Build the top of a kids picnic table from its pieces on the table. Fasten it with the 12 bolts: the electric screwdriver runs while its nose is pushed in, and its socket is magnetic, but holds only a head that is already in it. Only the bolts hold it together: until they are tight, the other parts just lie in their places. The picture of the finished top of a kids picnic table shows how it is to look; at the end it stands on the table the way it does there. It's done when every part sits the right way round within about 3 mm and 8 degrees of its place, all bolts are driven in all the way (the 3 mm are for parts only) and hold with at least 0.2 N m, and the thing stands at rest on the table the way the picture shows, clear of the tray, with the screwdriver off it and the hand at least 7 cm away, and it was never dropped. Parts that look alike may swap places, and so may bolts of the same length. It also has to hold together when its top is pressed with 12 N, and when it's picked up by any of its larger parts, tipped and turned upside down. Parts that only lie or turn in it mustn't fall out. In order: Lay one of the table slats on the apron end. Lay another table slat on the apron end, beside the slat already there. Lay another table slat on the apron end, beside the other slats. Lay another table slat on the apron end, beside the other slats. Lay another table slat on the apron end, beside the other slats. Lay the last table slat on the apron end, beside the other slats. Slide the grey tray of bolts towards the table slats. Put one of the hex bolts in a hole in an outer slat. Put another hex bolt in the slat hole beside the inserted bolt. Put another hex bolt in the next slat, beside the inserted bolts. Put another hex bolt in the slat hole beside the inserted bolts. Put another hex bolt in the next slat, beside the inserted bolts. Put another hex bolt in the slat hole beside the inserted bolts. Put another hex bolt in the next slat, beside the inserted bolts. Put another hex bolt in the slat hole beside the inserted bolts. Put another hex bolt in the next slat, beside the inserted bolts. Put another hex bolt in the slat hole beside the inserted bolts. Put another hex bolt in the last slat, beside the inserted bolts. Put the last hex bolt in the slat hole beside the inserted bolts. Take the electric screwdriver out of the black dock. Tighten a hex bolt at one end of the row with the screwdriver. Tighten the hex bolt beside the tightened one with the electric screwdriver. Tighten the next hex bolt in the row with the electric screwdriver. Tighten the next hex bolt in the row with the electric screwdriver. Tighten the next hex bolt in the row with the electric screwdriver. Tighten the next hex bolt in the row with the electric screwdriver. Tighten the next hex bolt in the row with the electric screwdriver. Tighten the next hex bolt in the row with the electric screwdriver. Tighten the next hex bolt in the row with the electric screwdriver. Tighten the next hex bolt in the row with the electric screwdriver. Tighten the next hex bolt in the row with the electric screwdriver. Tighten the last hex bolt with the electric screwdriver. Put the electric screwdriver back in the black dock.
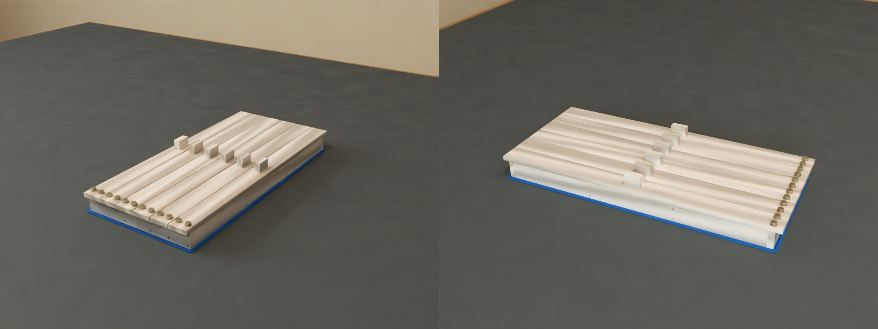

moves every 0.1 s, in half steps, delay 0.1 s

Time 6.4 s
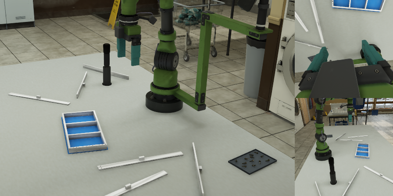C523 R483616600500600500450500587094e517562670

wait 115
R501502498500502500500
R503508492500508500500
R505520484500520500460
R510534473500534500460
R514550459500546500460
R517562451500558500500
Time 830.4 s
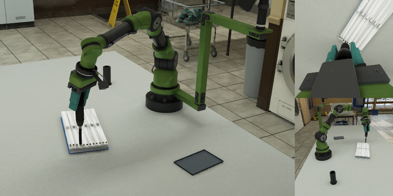C523 R440649572475596514550501587036e500585626

hold
hold
hold
hold
hold
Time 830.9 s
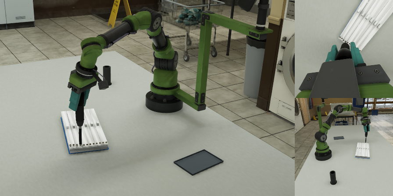C523 R440649572475596514550501587036e500585626

hold
hold
hold
hold
hold
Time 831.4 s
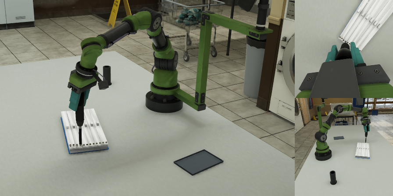C523 R440649572475596514550501587036e500585626

hold
hold
hold
hold
hold
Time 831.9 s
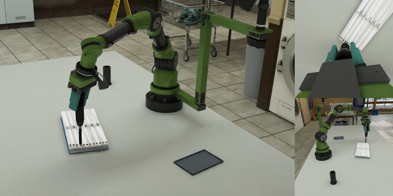C523 R440649572475596514550500587036e500585626

hold
hold
hold
hold
hold
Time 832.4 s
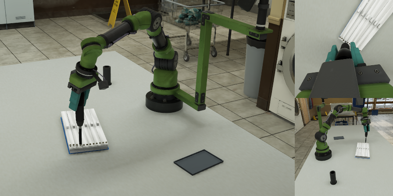C523 R440649572475596514550500587036e500585626

hold
hold
hold
hold
hold
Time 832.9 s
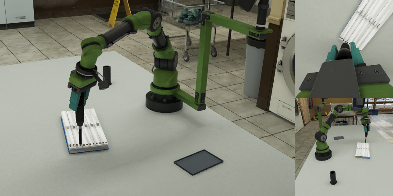C523 R440649572475596514550500587036e500585626

hold
hold
hold
hold
hold
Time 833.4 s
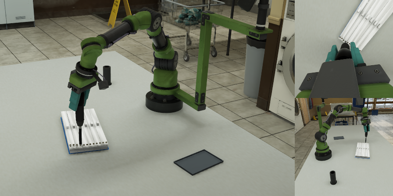C523 R440649572475596514550500587036e500585626

hold
hold
hold
hold
hold
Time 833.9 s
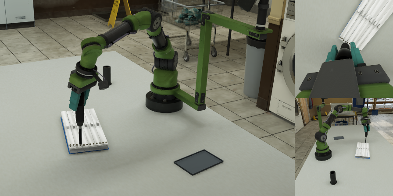C523 R440649572475596514550500587036e500585626

hold
hold
hold
hold
hold
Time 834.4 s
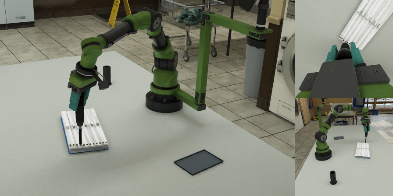C523 R440649572475596514550500587036e500585626

hold
hold
hold
hold
hold
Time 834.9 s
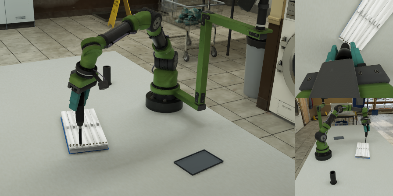C523 R440649572475596514550500587036e500585626

hold
hold
hold
hold
hold
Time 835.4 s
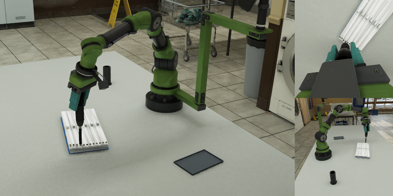C523 R440649572475596514550500587036e500585626

hold
hold
hold
hold
hold
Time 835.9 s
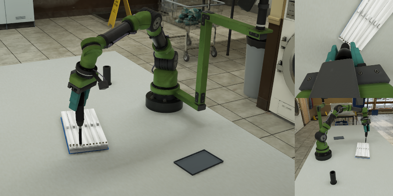C523 R440649572475596514550500587036e500585626

hold
hold
hold
hold
hold
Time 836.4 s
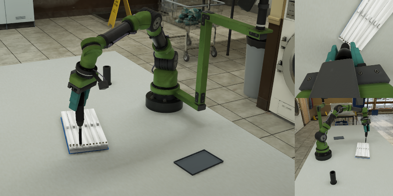C523 R440649572475596514550500587036e500585626

hold
hold
hold
hold
hold
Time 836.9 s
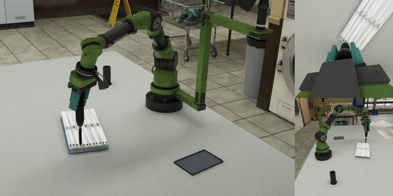C523 R440649572475596514550500587036e500585626

hold
hold
hold
hold
hold
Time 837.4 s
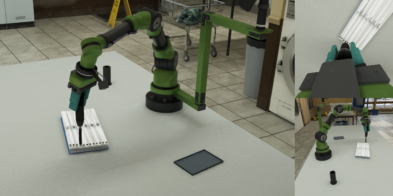C523 R440649572475596514550500587036e500585626

hold
hold
hold
hold
hold
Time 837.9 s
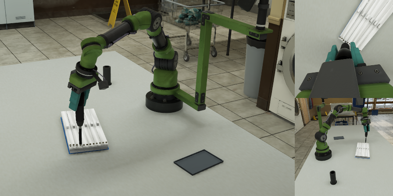C523 R440649572475596514550500587036e500585626

hold
hold
hold
hold
hold
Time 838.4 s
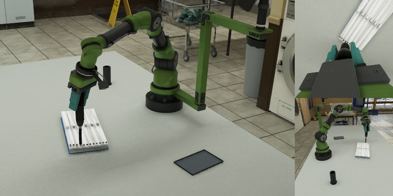C523 R440649572475596514550500587036e500585626

hold
hold
hold
hold
hold
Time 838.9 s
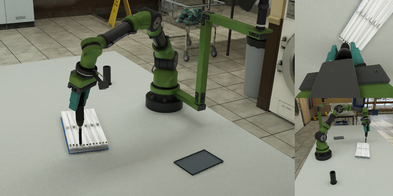C523 R440649572475596514550500587036e500585626

hold
hold
hold
hold
hold
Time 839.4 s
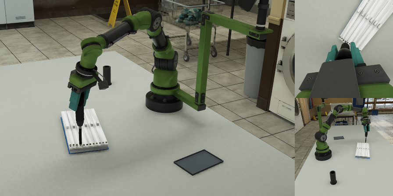C523 R440649572475596514550500587036e500585626

hold
hold
hold
hold
hold
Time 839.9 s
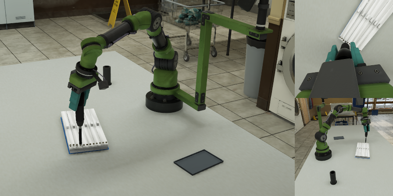C523 R440649572475596514550500587036e500585626

hold
hold
hold
hold
hold
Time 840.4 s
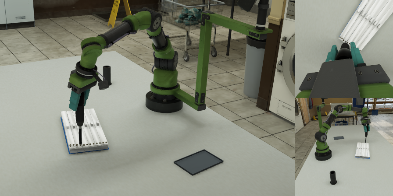C523 R440649572475596514550500587036e500585626

hold
hold
hold
hold
hold
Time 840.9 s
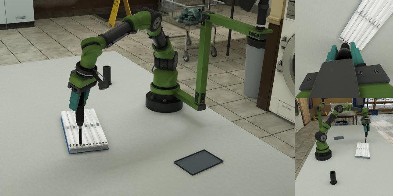C523 R440649572475596514550500587036e500585626

hold
hold
hold
hold
hold
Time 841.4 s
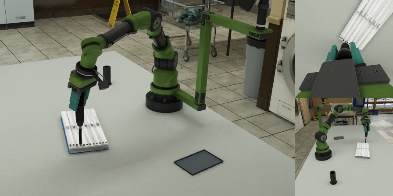C523 R440649572475596514550500587036e500585626

hold
hold
hold
R500506500
R499504497
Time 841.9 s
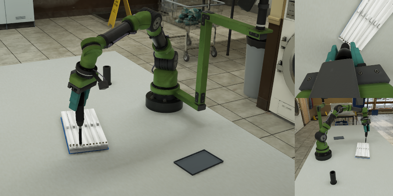C523 R440649572475596514550500587036e500585626

R498502496504500498500
R496500495507500497500
R495500492508500495500
R494500491508500495500
R494500491507500497500
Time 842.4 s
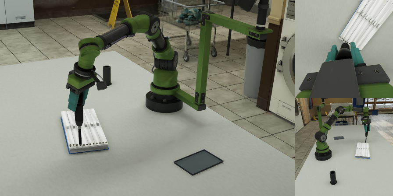C523 R439649571477596518550496587036e498588623

R495500492504500498500
R495502492503500499500
hold
R498500499500500500500
hold
